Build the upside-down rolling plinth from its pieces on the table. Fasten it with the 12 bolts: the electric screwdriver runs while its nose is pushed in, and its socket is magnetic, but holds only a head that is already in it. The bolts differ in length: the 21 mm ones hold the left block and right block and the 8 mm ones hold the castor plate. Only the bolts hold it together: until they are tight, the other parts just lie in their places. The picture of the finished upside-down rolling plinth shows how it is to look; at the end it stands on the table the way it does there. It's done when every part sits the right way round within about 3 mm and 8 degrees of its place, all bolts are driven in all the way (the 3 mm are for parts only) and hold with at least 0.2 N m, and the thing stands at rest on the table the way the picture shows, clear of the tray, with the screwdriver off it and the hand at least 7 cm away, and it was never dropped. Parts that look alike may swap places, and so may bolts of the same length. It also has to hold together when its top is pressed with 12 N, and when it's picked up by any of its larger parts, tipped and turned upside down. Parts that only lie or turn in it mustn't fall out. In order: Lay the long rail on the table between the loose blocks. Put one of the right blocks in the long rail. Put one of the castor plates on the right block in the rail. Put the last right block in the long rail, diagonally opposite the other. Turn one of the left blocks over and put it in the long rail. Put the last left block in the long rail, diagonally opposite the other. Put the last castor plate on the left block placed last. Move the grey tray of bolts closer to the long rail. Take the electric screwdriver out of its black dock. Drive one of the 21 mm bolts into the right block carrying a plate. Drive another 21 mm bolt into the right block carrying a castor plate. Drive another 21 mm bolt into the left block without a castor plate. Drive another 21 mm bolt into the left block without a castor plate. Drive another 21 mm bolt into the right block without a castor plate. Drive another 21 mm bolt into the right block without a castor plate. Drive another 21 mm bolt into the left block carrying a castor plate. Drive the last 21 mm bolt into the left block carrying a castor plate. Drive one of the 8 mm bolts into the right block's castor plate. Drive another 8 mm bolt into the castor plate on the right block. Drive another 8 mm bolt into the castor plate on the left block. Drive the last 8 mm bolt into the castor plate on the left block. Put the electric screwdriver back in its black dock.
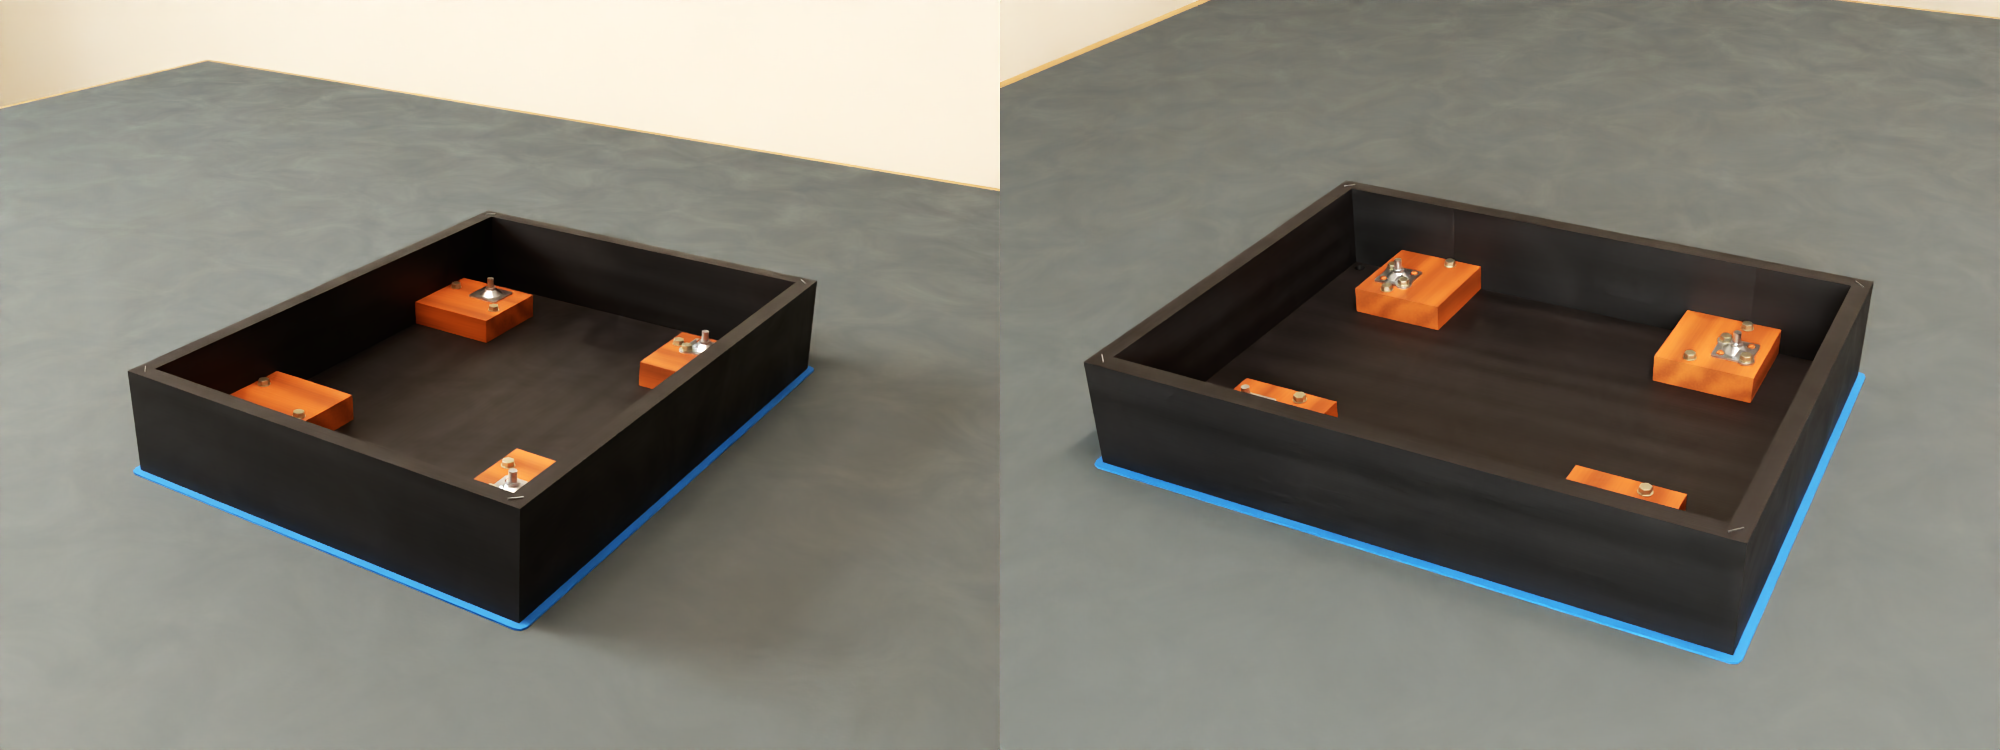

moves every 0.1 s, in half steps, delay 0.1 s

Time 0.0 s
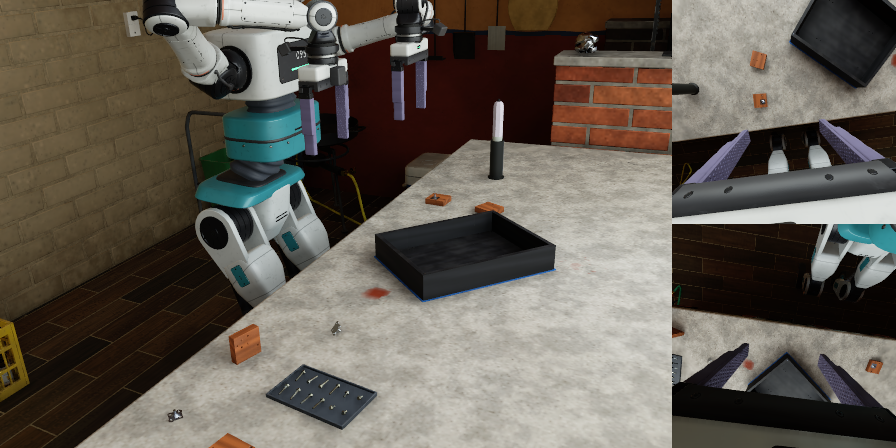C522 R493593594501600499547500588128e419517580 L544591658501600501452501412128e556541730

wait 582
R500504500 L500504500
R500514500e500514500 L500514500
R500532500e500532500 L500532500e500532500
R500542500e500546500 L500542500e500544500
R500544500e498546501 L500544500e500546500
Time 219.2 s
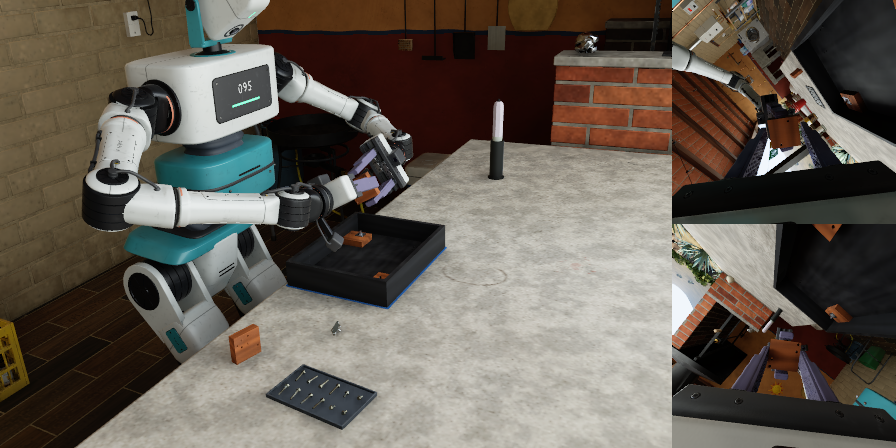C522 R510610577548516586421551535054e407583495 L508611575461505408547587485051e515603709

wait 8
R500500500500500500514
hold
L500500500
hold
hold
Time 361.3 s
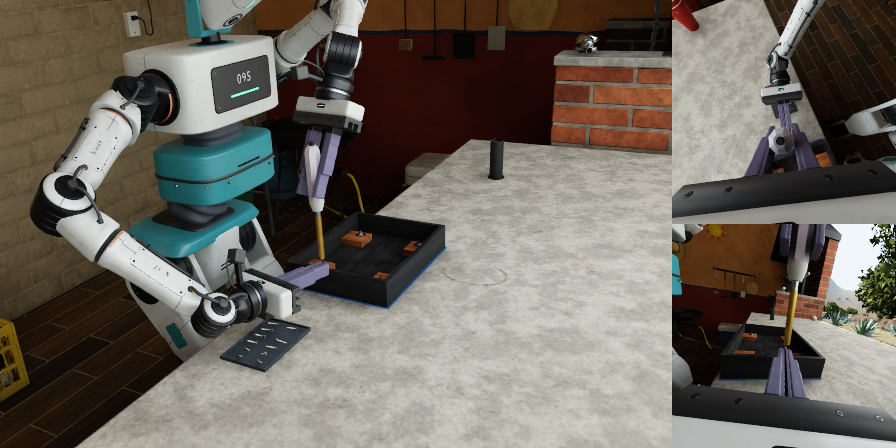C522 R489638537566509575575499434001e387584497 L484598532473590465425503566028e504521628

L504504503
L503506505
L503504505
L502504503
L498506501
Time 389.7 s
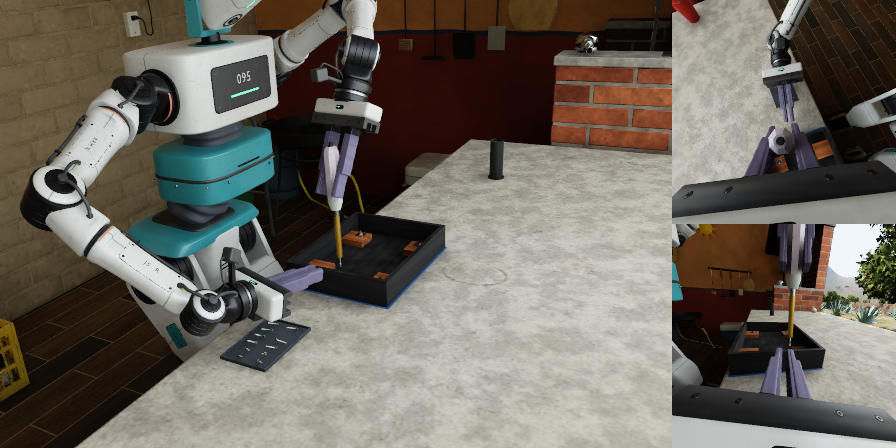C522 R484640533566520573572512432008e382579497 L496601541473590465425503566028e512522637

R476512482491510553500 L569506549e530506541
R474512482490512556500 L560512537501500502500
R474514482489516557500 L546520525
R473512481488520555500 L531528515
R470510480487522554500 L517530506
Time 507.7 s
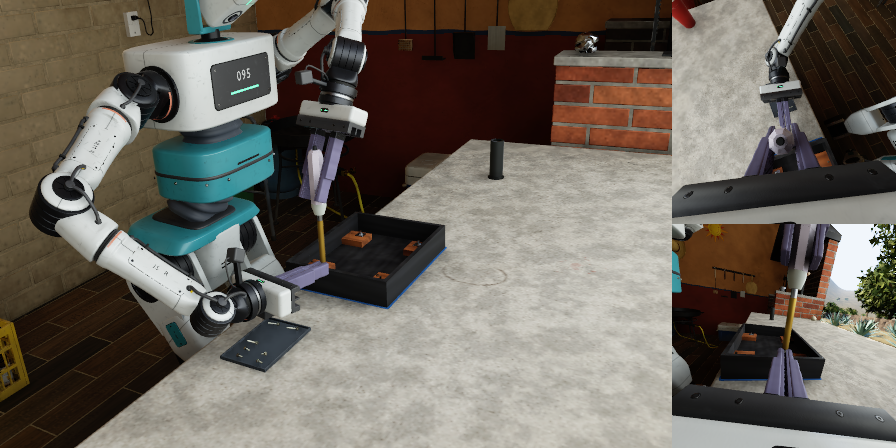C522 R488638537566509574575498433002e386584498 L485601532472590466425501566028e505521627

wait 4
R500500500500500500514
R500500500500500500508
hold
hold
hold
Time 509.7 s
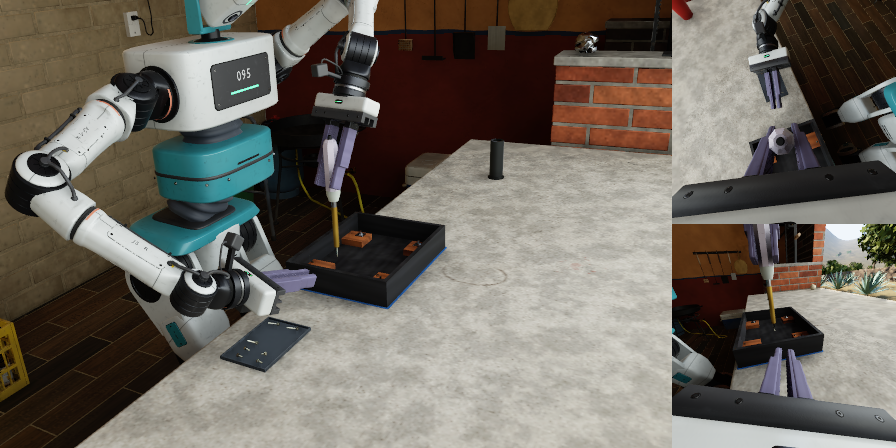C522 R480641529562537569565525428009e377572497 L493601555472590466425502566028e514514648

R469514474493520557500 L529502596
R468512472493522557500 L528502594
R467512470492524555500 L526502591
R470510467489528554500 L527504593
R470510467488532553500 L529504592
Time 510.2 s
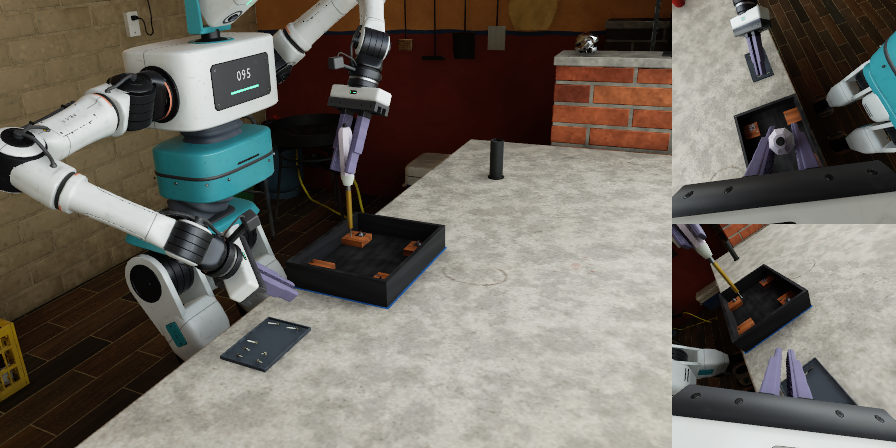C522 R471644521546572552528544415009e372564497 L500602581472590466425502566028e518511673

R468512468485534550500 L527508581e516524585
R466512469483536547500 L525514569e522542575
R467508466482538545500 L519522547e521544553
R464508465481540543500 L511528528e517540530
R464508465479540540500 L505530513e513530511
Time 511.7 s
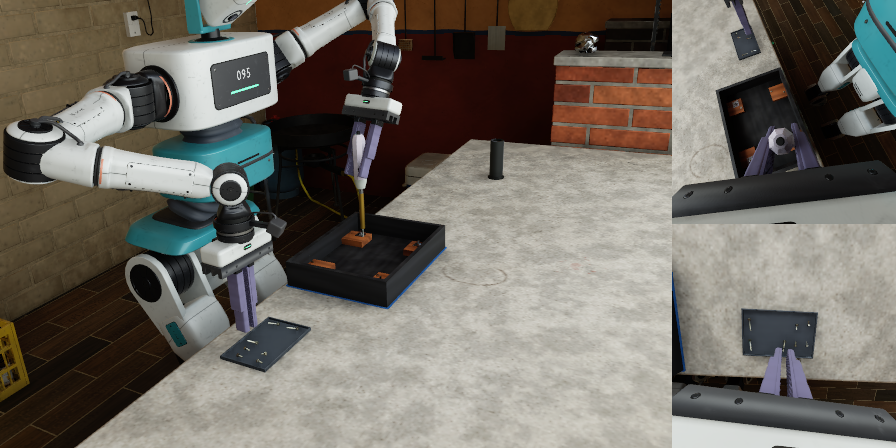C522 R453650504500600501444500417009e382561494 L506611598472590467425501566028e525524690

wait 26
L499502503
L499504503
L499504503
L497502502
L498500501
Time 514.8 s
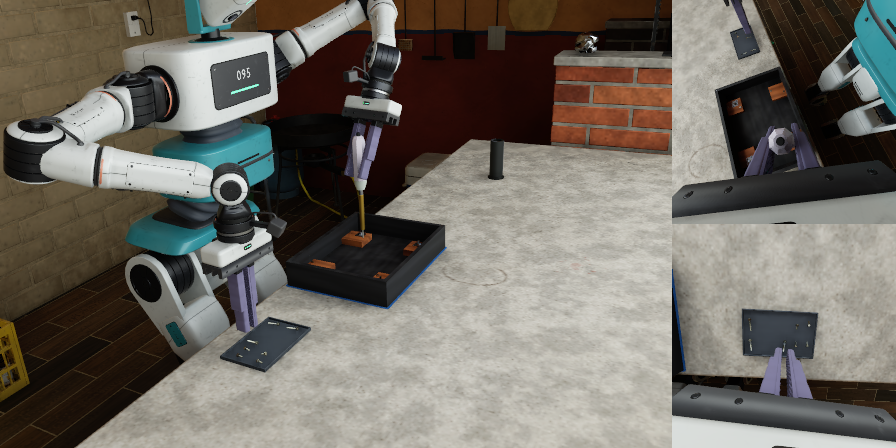C522 R453650504500600501444500417009e382561494 L506612598472590466425501566028e525524691

hold
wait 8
L501500502
L501502502
L498506501
L498506501
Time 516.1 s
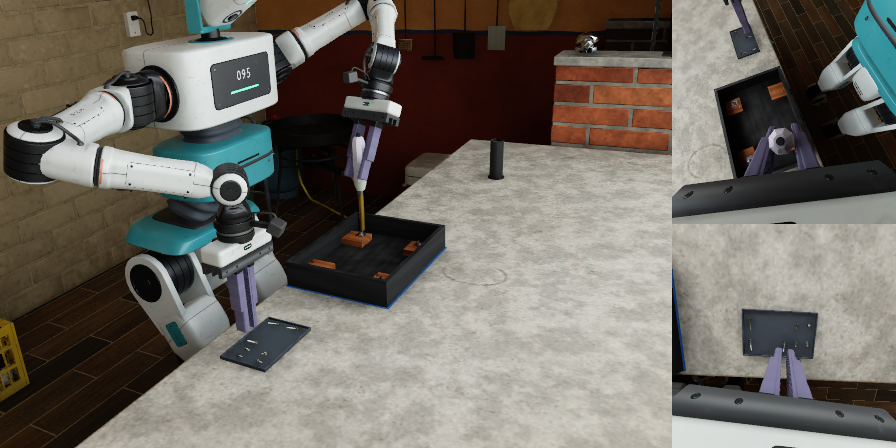C522 R453650504500600501444500417009e382561494 L506613599472590467425501566028e525525690

hold
L501502502
L501504502
hold
L500500500
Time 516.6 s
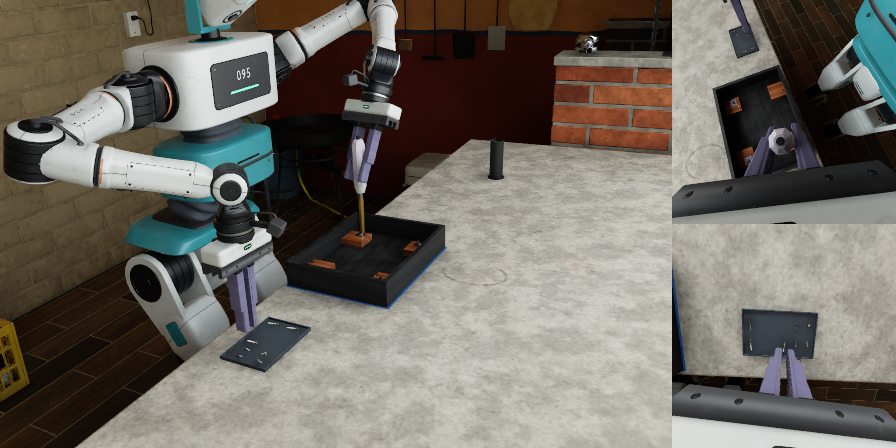C522 R453650504500600501444500417009e382561494 L506614599472590466425501566028e525525691

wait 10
R500502500
R500506500 L498502501e503508501
R502514499 L498508501
R502522499 L498512501e507516501
R501524497 L500512500
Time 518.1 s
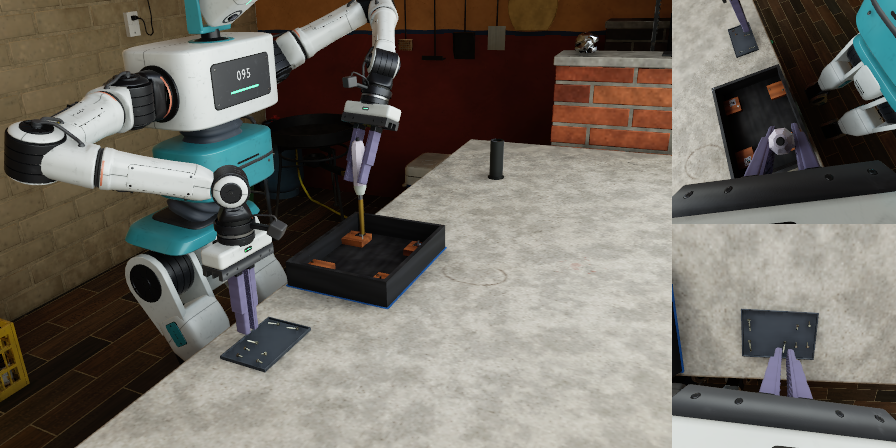C522 R454652504500600501444501417009e383562494 L506616599472590466425502566028e526527691

R502522499 L500510500
R502516499 L498510501
R500512500 L498510501
R500508500500500500503 L500510500
R500502500500502500503
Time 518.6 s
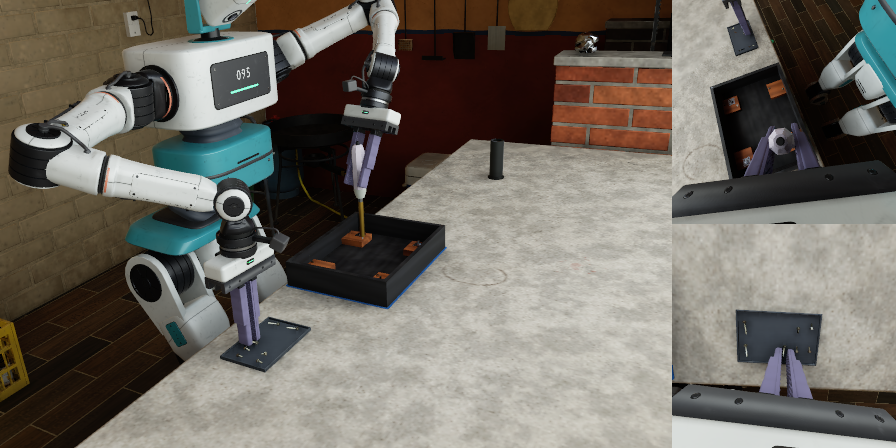C522 R454657504500600501444500417009e384563494 L506617599472590466425502566028e527528690

R500500500500500500503
R500500500500500500495
hold
hold
hold
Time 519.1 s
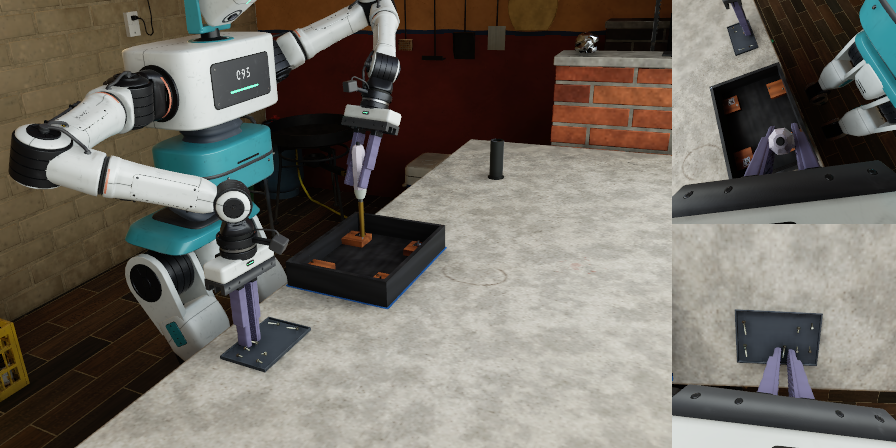C522 R454657504500600501443500418012e384563494 L506618599472590467425501566028e527528690

hold
hold
L498508501
hold
L498508501
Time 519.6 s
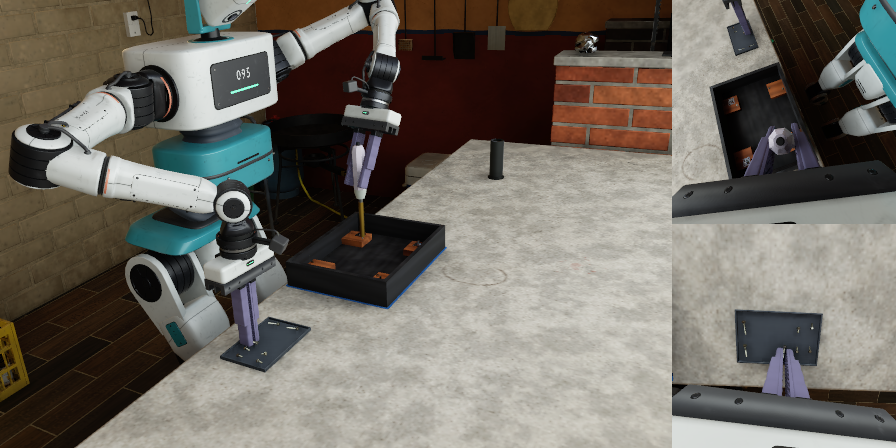C522 R454657504500600501443500418005e384563494 L506618599472590467425501566028e527528690

hold
hold
R503500501 L499508503
hold
R503500498 L500510500
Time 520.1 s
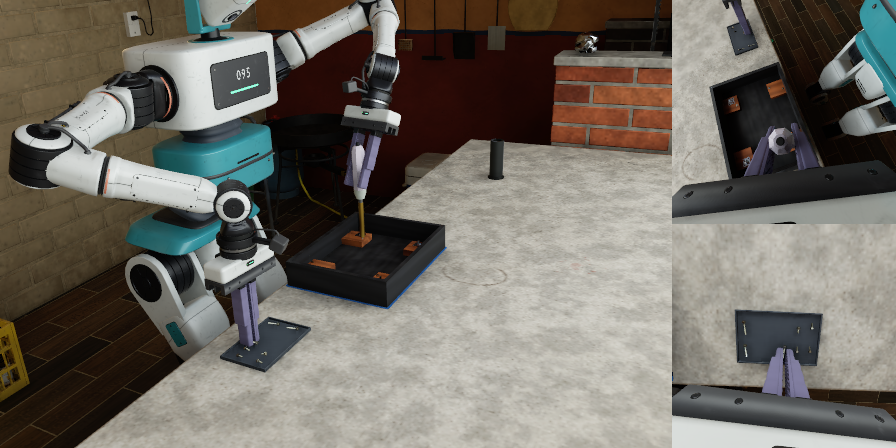C522 R454657504500600501443500418005e384563494 L506618599472590466425502566028e527528690

hold
R503502496 L498508501
R503504496
R502504499500500500495
L498508501
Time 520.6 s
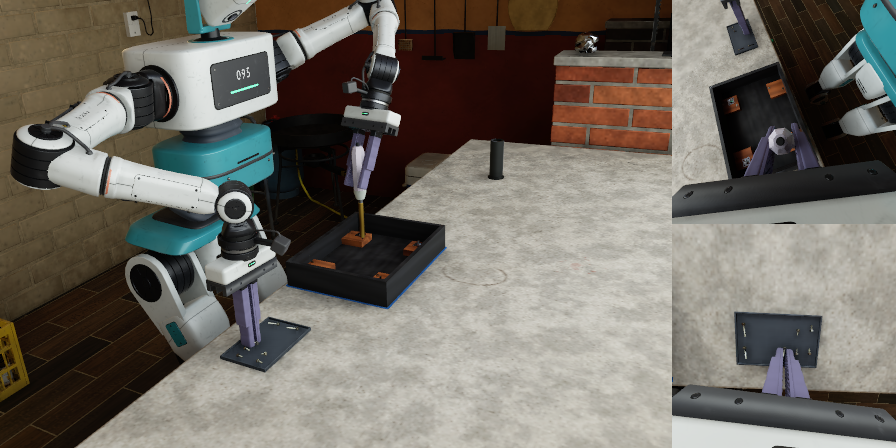C522 R454657503500600501444500417005e385563494 L506618599472590467425502566028e527528690

hold
hold
hold
hold
hold
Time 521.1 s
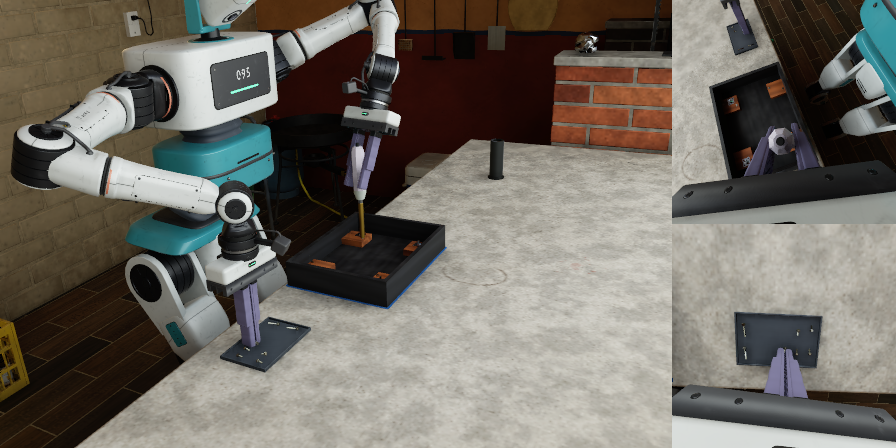C522 R454657503500600501444500417002e385563494 L506618599472590467425502566028e527528690

hold
hold
hold
L500508500
hold
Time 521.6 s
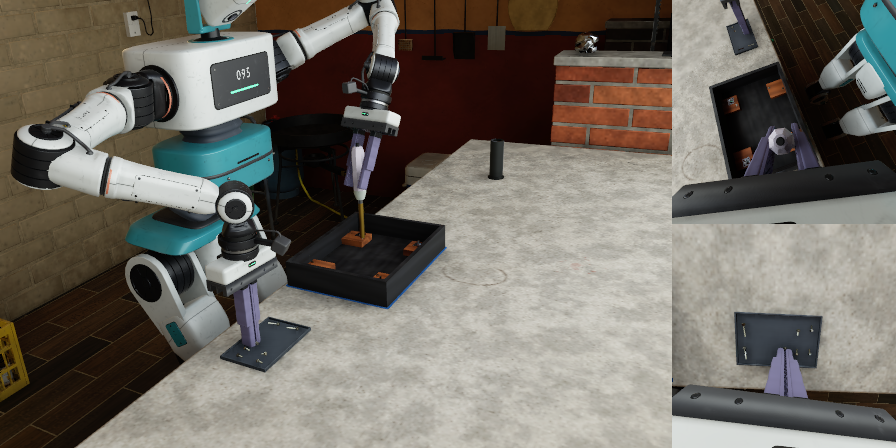C522 R454657503500600501444500417002e385563494 L506618599472590467425502566028e527528690

R500500500 L500510500
R500496500
R502488499 L500510500
R503480501502498499500
R503478505505494497500
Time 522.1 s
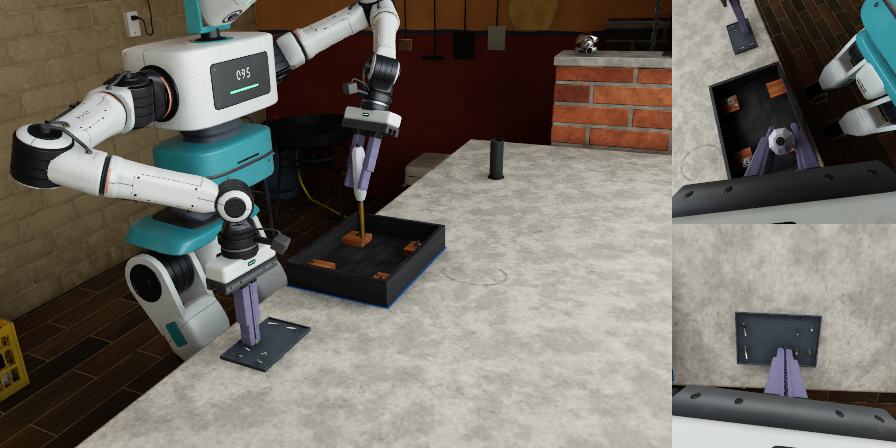C522 R454656503500600501444501417002e384563494 L506619598472590467425501566028e527529689

R505478509508490493500 L499508503
R512480514512484489500
R520484519515478482500
R525488520518472479500 L500510500
R525492525519470473500
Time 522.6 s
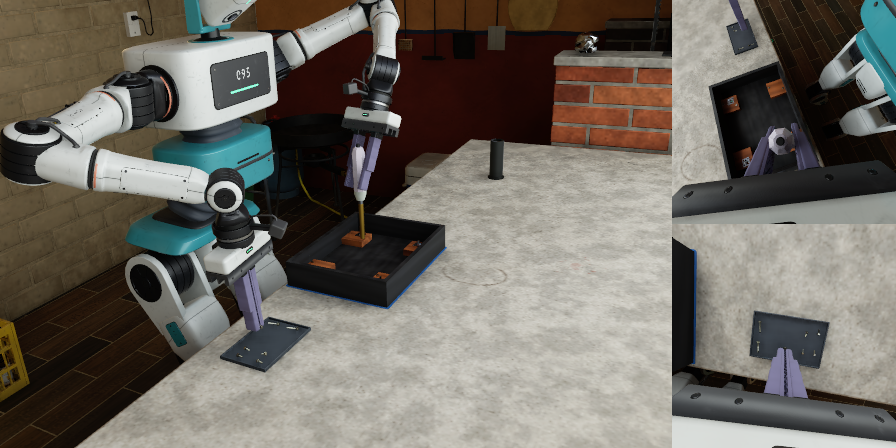C522 R458650507510599512458515411002e379562495 L506619599472590466425501566028e527529690

R526492526520468470500
R526492526519468469500 L499510503500500500500
R526494526518470467500
R526494526515470466500
R527492528514470464500
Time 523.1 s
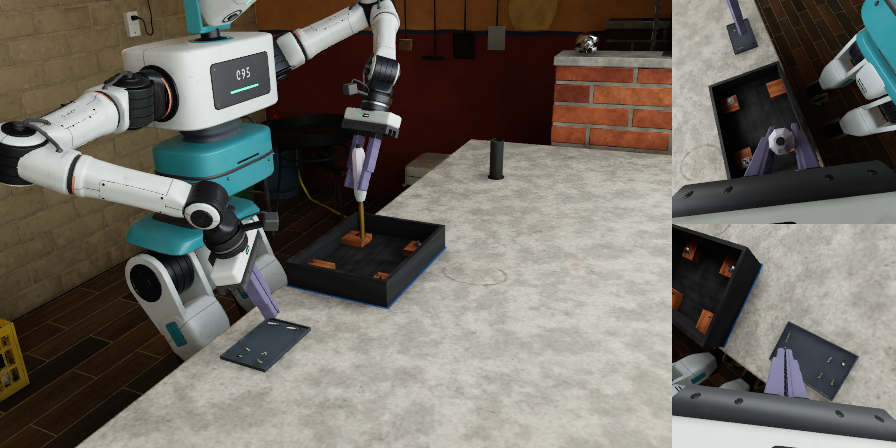C522 R465648514531588535494539408002e373563497 L506619599472590466425501566028e527529690

R528492530513472463500 L498510501
R527492528511474462500
R526490526511474462500
R524488526510476460500
R524488523509478458500
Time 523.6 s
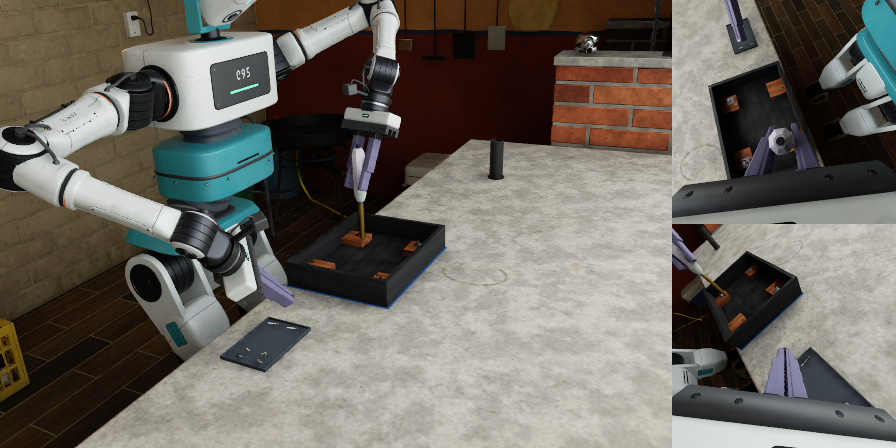C522 R472645522548569555532544416002e374565497 L506619599472590467425501566028e527529690

R524488523508480457500
R524486523507482455500 L497510504
R524488523506484453500
R524488523504486454500
R524488523504488454500e525530500
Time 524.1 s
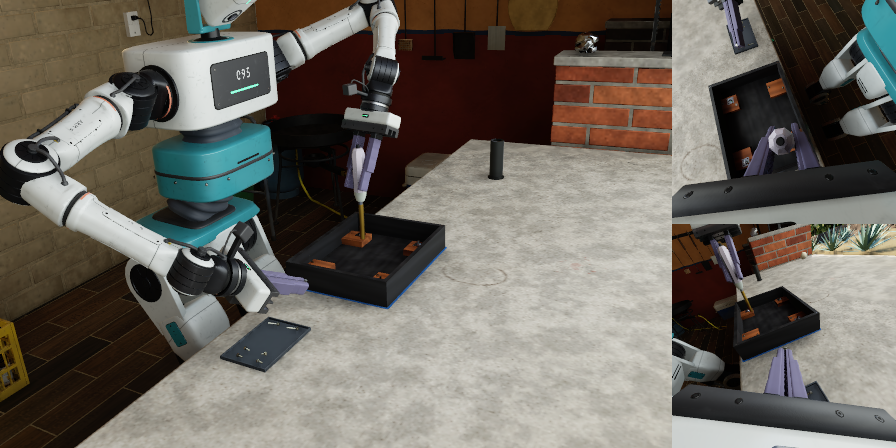C522 R479642528561542568562529427002e378573497 L506619599472590466425502566028e527529690

R523488521504490454500 L499510503
R522488519503492457500
R521490520503494464500 L498512501
R519492521502496471500
R517496518501498481500
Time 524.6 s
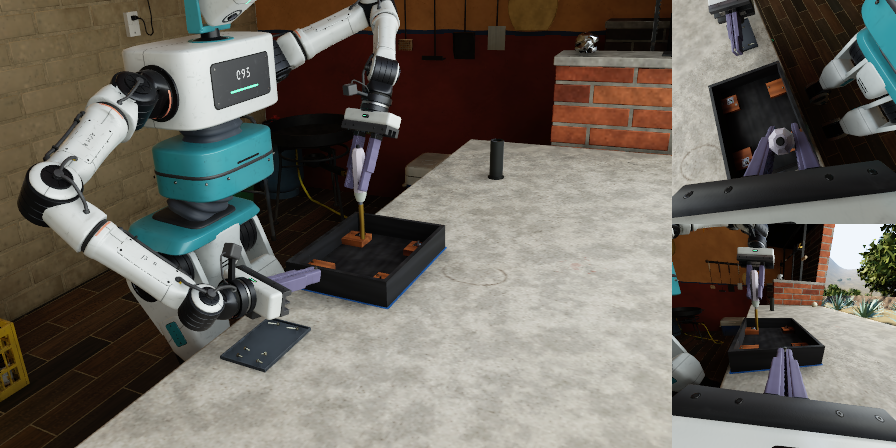C522 R486639534566514574574504433002e384582498 L506619599472590467425502566028e527529689

R514498513500500488500
R509500508
R506502506
R502500503500498500500
R501500502
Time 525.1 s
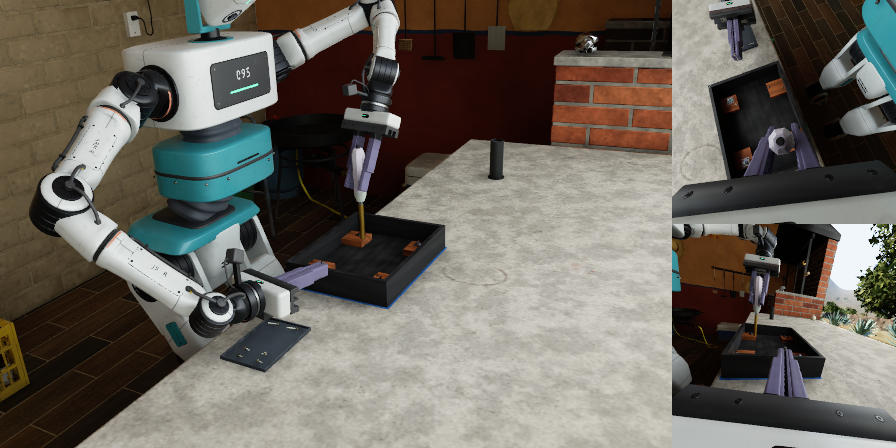C522 R488638537567509574574498433002e386585498 L506619599472590467425502566028e527529689

hold
hold
hold
hold
hold
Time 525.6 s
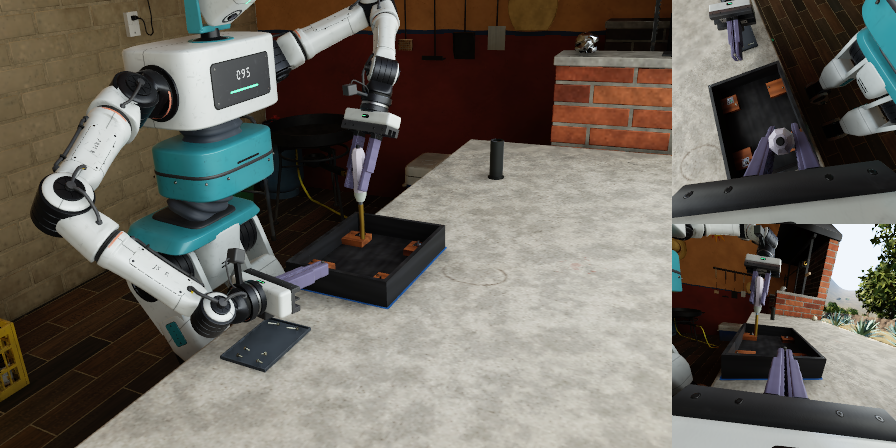C522 R488638537566509575575498434002e386585498 L506619599472590467425501566028e527529689

L498510501
L498508501
L498504501
L498492501
L498478501
L497456502
L498432501
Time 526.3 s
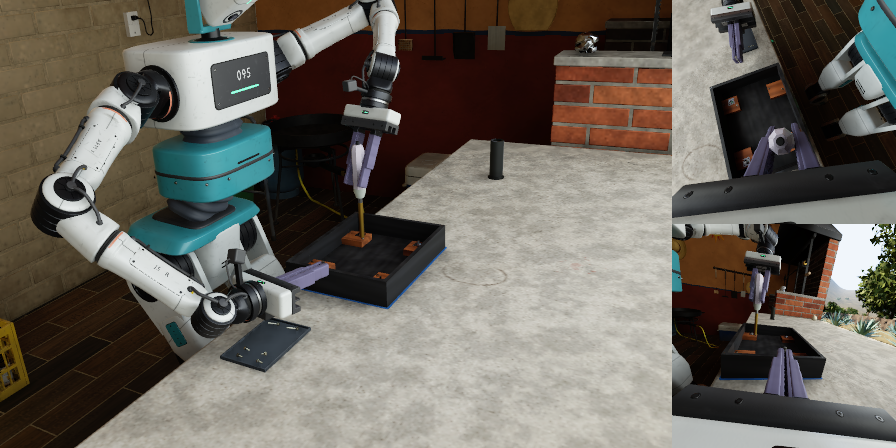C522 R488638537566509575575498434002e386585498 L505614599472590467425501566028e526527691

L497426495
L496428484
L490442466
L485458449
L480478428
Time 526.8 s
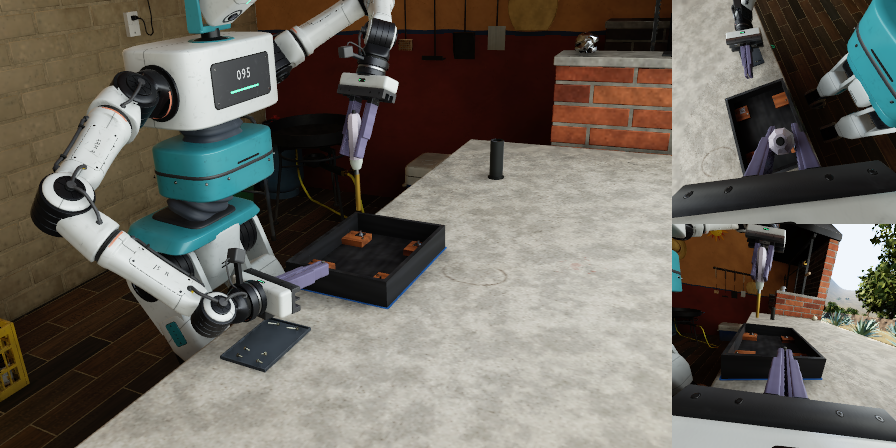C522 R488638537566509575575498434002e386585498 L503597592472590467425501566028e523520687

L476492413
L472500406
L469502405
L469498405
L470496407
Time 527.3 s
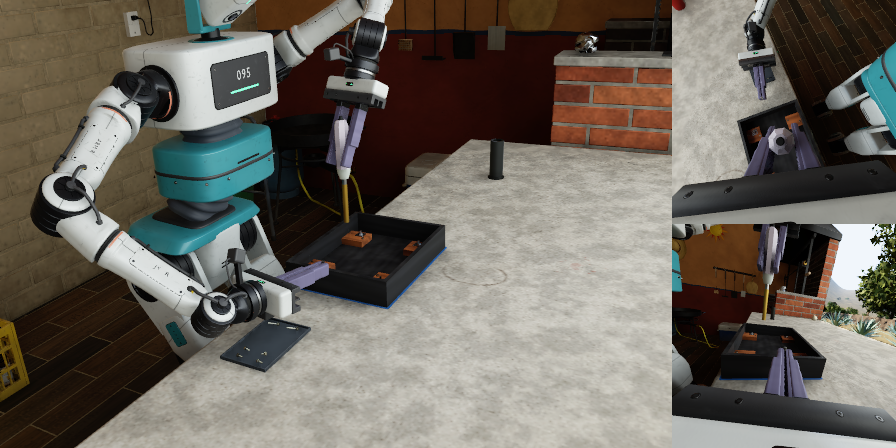C522 R488638537566509575575498434002e386585498 L495596566472590468425500566028e522518661

L471496404
L472500401
L473500403
L473498412
L478498428
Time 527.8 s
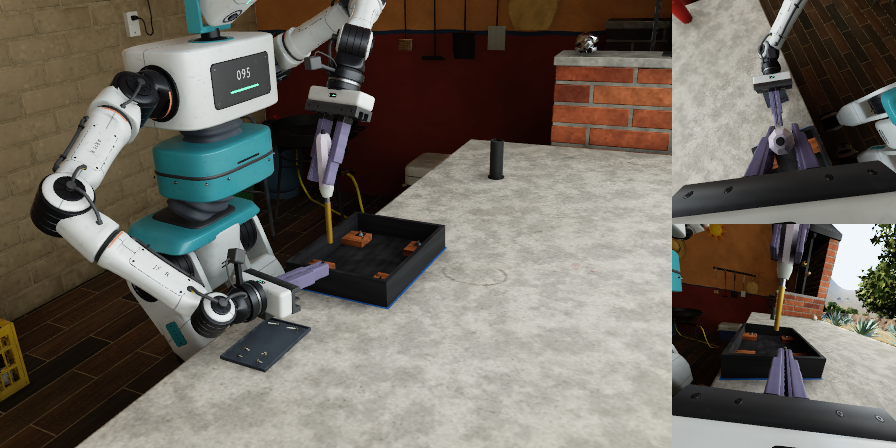C522 R488638537566509575575498434002e386585498 L487596540472590468425500566028e513523635

L483502445
L491504468
L498506488
hold
hold
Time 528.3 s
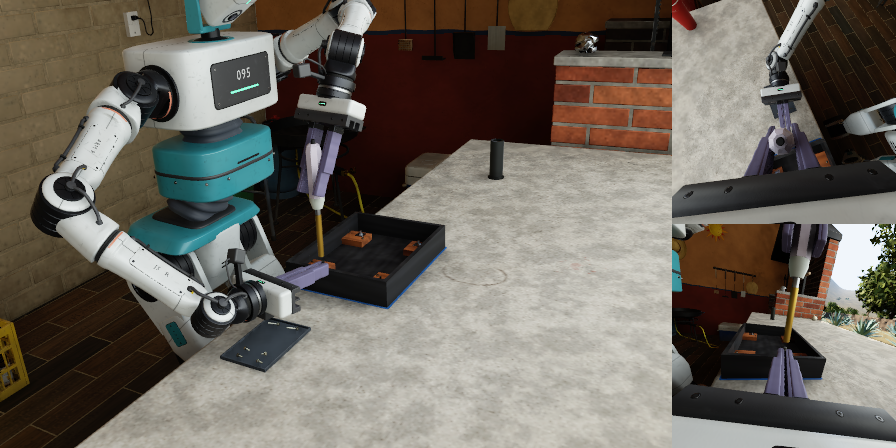C522 R488638537566509575575498434002e386585498 L484598532472590467425501566028e509526628

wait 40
L500500500
hold
L503504501
L502506503
L503506505
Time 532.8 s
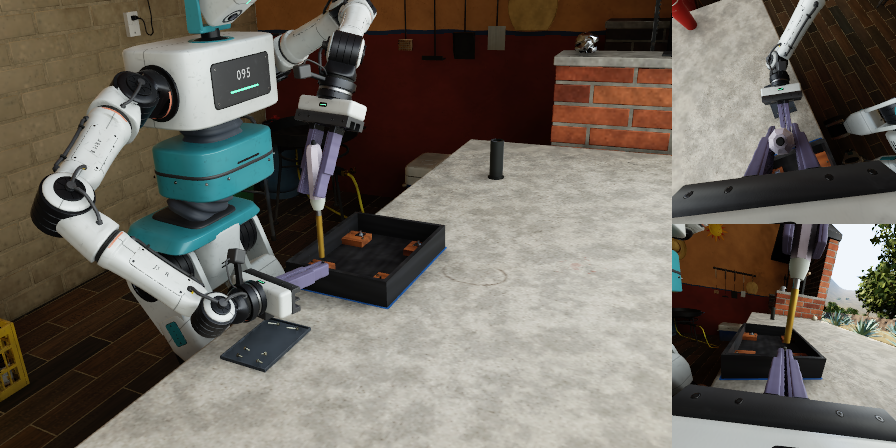C522 R488638537566509575575498434002e386585498 L485598532472590467425501566028e509526628

L501506506
L500506504
L501504502
hold
hold
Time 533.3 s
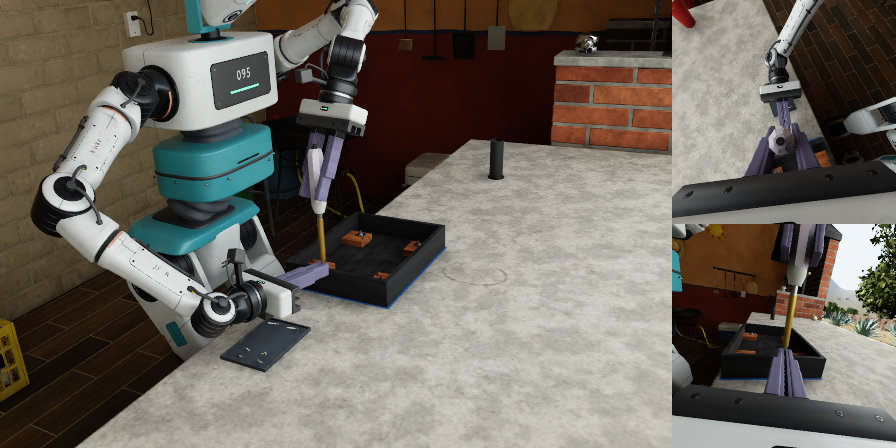C522 R488638537566509575575498434002e386585498 L485600533472590467425501566028e510527629

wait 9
L499498498
L499500498
L497502499
L499504498
L500506500
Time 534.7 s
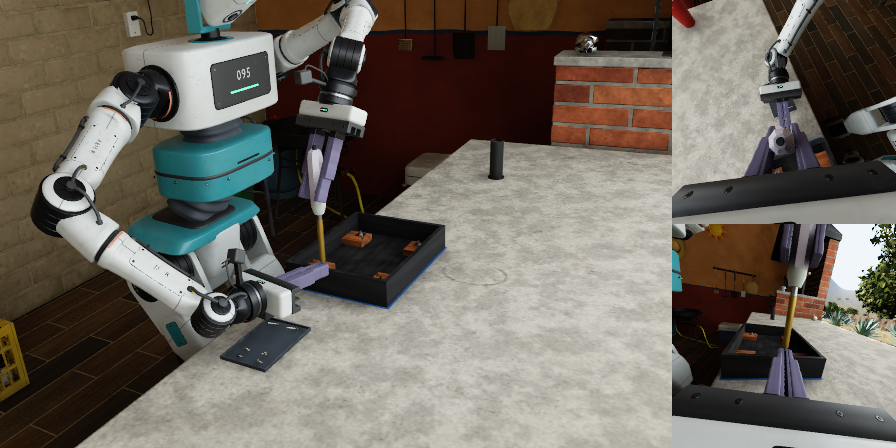C522 R488638537566509575575498434002e386585498 L485601533472590467425501566028e510527628

L500506500498500501500
L501506502
L501508502
L498510501
L498510501
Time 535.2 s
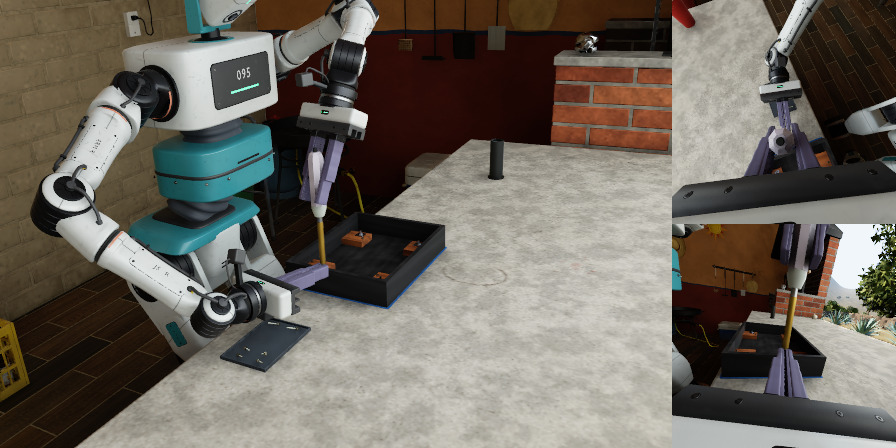C522 R488639537566510574575499434002e386585498 L485602533472590466425501566028e510527629

L498510501
hold
L498506501
L498502501
L498500501
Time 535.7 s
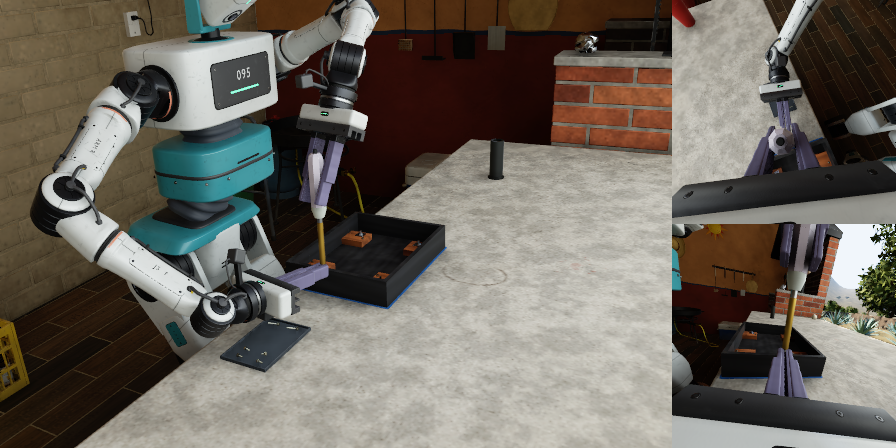C522 R488639537566510574575498434002e386585498 L485602533472590466425501566028e510527629

L498498501
L500498500
L500500500
hold
hold
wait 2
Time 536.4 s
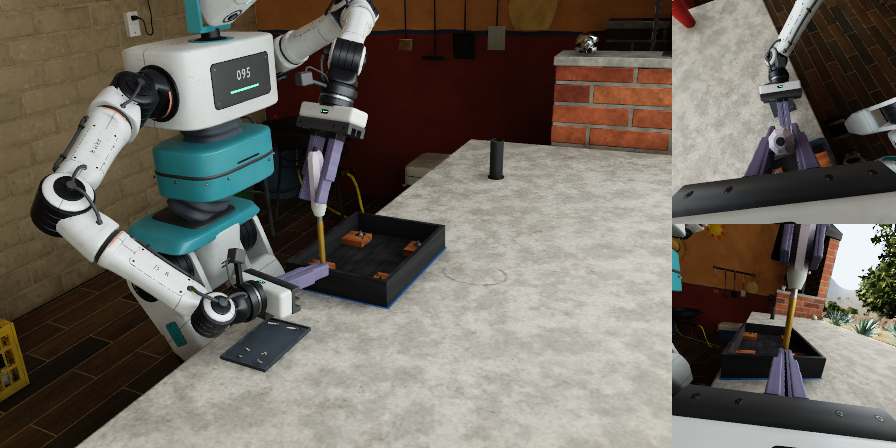C522 R488639537566509575575498434001e386585498 L485601533472590466425501566028e510527629

hold
hold
hold
R500498500500500500514
R500498500500500500511
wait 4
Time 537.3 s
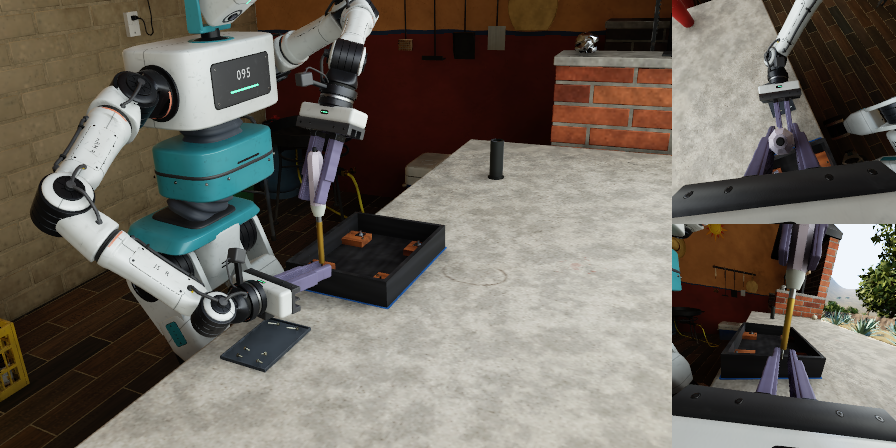C522 R488638537566509575575498434012e386585498 L485602533472590467425501566028e510527629

R497502499 L500496500
R496502497 L501496502
R493502492499500503500 L504494507
R491502489500502509500 L509496520
R489504485499502519500 L512496537
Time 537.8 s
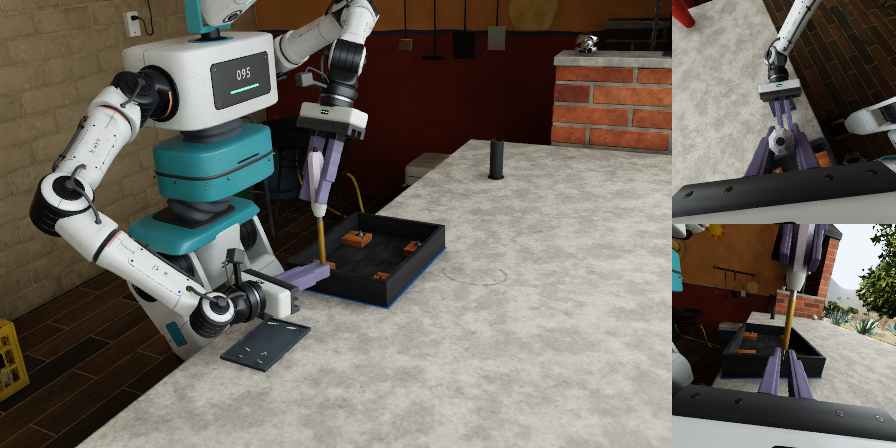C522 R487638536566510574575500434012e385583498 L485601534472590466425501566028e512526631

R486506483496504530500 L516498557
R485506481496506541500 L518498573
R486510480496508550500 L516502585
R488512479495512556500 L515504592
R485512478494516559500 L516500597
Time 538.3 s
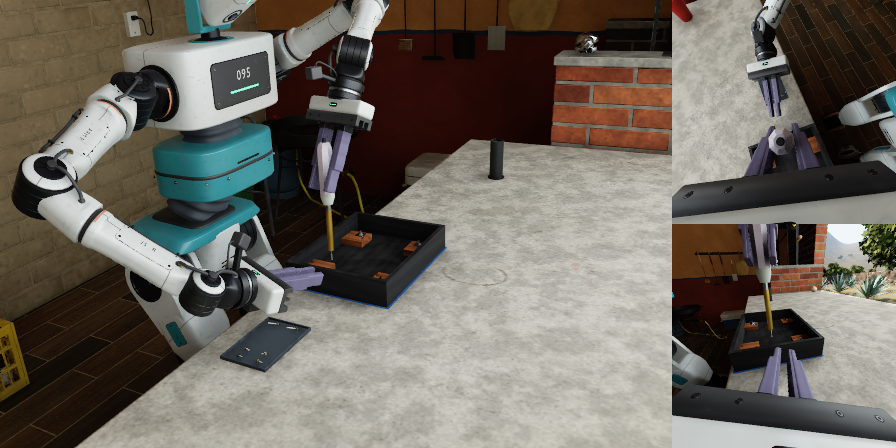C522 R484641531562536570566524429012e380572496 L490602553472590465425502566028e519521650

R485512477491518558500 L515496600
R485512477491522558500 L519498599
R483512478490526556500 L524498595
R482512476487528554500 L523496593
R484512475486530552500 L519496595
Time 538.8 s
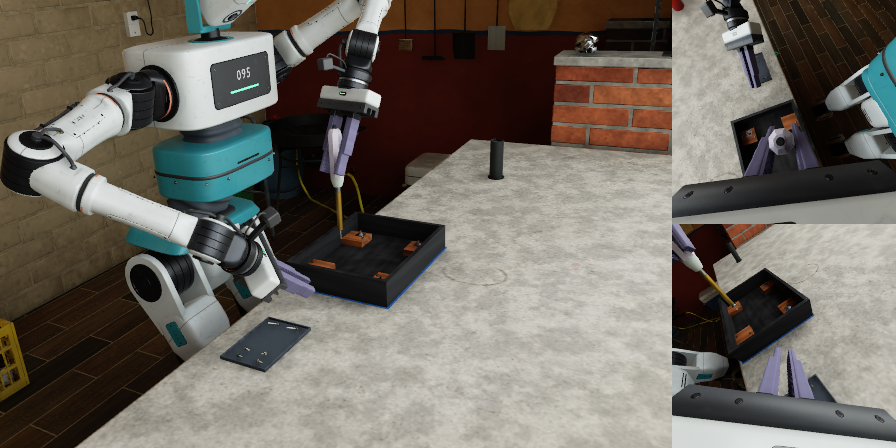C522 R479644525545571554531544416012e380564495 L495601580472589465425502566028e523519676

R485512474483534551500e533474493 L519498595
R484510472482536549500 L519502590e491514590
R483508473480536546500e542478493 L515510579
R482508476478536542500 L508516560e489524559
R487506477478534535500e548480496 L505522536
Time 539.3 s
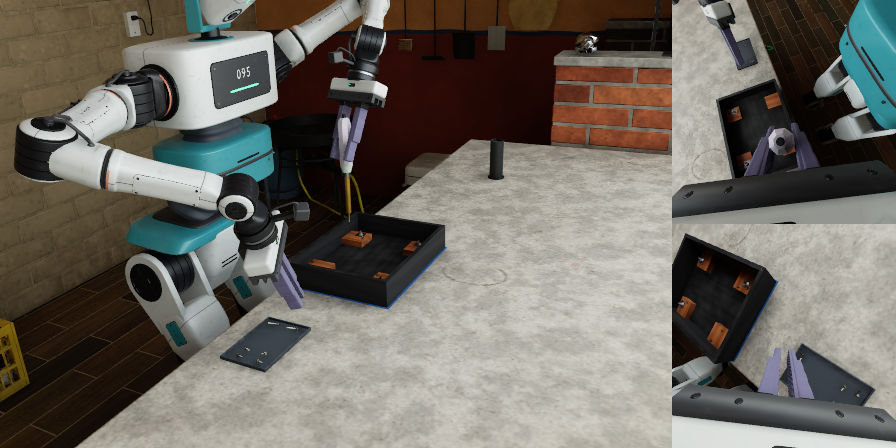C522 R474646518520594529483532407012e391559493 L499602603472589465425502566028e521523700

R487512482483528528500 L500530521
R492512486487520519500 L500528509
R495512491491512512500 L500524504
R497508495 L501514502
R499506498498502501500 L500506500
